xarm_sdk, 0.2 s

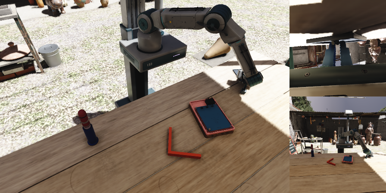R 476 436 19, -54 69 -48, -79 -61 0, 9. Base. Camera 940 -530 688, -63 35 -69, 50 87 -2
arm.set_servo_cartesian([475.7, 436.0, 18.8, -179.9, 61.3, -52.0])
arm.set_gripper_position(67)
base.move(0.0, 0.0, 0.0)

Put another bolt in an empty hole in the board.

arm.set_servo_cartesian([475.5, 435.9, 18.7, -179.9, 61.3, -52.1])
arm.set_gripper_position(1)
